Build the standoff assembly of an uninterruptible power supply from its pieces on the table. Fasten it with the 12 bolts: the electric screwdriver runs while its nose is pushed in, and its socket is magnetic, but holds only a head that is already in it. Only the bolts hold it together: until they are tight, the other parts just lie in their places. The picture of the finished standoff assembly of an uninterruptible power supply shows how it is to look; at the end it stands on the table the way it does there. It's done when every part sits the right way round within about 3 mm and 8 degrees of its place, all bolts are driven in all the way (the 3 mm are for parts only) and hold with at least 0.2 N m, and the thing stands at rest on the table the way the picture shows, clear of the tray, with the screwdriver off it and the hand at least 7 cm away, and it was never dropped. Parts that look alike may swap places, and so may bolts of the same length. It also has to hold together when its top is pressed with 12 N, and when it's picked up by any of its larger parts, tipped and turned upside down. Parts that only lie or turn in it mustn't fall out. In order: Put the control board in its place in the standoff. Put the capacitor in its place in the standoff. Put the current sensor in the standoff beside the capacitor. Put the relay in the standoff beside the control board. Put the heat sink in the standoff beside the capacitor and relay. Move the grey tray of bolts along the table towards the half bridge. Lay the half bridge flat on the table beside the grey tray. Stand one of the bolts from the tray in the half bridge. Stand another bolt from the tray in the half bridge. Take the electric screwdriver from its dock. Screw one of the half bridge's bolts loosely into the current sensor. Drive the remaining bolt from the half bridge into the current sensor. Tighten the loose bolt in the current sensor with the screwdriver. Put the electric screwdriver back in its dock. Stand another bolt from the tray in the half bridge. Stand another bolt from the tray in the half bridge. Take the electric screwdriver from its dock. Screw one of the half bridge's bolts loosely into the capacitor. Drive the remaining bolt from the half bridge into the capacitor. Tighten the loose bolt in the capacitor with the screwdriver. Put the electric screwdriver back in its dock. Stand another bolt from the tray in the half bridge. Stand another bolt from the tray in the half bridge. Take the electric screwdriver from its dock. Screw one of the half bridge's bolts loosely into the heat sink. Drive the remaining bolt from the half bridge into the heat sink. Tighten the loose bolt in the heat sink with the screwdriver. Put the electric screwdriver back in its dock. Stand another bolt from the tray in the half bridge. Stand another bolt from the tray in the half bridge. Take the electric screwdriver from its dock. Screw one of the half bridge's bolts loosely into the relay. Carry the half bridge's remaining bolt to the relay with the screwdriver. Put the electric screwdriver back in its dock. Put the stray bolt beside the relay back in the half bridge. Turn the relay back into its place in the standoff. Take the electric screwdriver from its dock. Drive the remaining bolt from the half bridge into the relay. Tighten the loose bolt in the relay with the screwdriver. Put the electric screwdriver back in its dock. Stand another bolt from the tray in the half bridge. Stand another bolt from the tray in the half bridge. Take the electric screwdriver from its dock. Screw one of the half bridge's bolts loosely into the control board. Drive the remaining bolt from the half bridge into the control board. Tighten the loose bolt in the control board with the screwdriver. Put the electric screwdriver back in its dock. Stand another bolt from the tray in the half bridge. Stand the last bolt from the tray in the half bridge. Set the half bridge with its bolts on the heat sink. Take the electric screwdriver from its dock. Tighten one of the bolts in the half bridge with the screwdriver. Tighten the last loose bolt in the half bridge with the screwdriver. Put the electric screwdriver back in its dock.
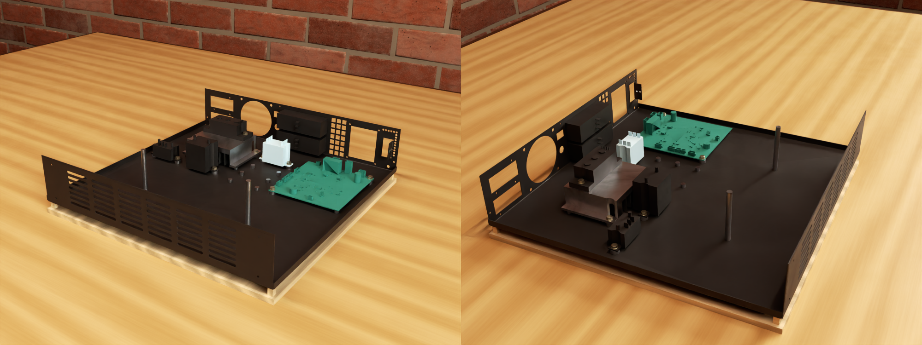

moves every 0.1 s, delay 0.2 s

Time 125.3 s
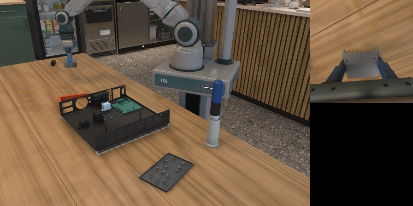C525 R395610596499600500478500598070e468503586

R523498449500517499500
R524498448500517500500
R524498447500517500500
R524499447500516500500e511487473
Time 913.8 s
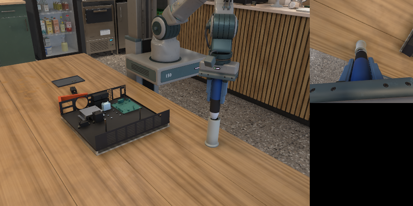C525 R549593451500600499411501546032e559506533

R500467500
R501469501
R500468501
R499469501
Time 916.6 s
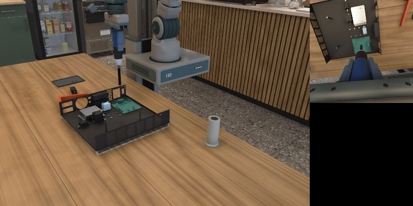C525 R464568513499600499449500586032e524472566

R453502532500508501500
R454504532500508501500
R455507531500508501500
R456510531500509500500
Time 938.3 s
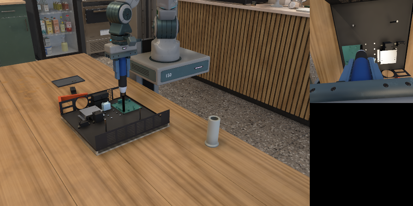C525 R470592498500600499420499440032e512478553

hold
R500501500
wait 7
R500500500
R500499500
R500498500
hold
hold
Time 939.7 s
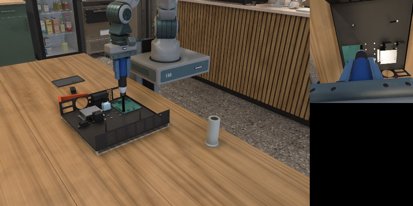C525 R470592498500600499420499440032e512478553

hold
R501500500
R501501500
hold
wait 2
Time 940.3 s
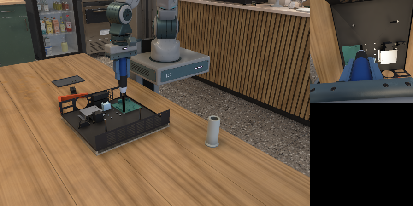C525 R470592498500600499420499440032e512478552

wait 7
R500501500
R500502500
R500503500
R500504500
R500504500
hold
hold
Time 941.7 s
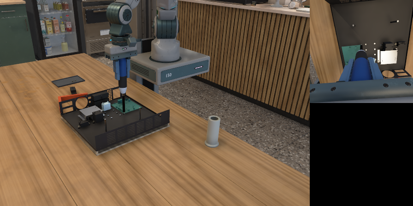C525 R470593498500600499420499440032e512478552

hold
hold
hold
R500501500
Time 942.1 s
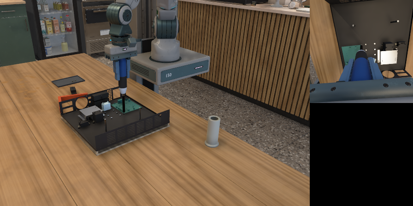C525 R470593498500600499420499440032e512478552

R500500500
R500499500
hold
hold
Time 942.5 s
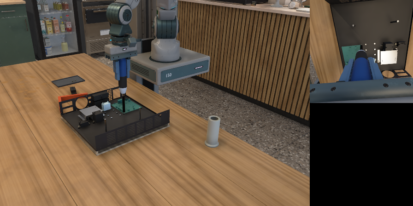C525 R470593498500600499420499440032e512478552

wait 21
R500500500
R500499500
R500498501
R500496501
R499494500
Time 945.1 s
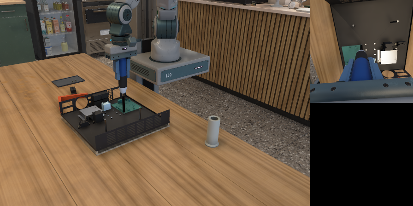C525 R470592498500600499420499440032e512478552

R498492499
R498491499
R499490499
R499487499
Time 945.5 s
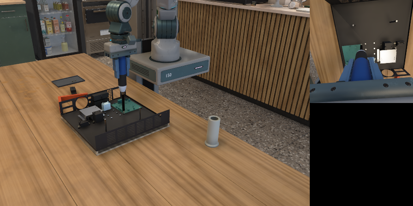C525 R470591498500600500420500441032e512477553

R500480499
R499474500500501500500
R496472503500503500500
R490473508500508500500
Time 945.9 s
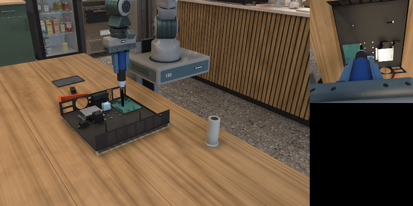C525 R470584498500600499420499440032e513476556

R483475515500514500500
R477478523500520500500
R471482529499526500500
R468486533500530500500
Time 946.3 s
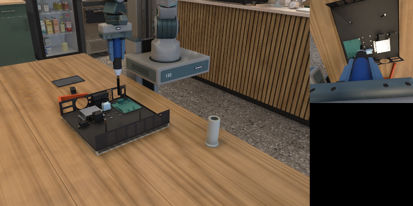C525 R466575501500600500414499449032e512473563

R466489534500531500500
R467493533500530500500
R466497533500530500500
R466498533500531500500
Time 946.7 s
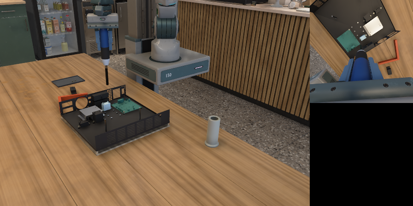C525 R451569515500600499400499492032e510471569

R466498533500531500500
R467497534500531500500
R466498535501531500500
R465500535501531500500
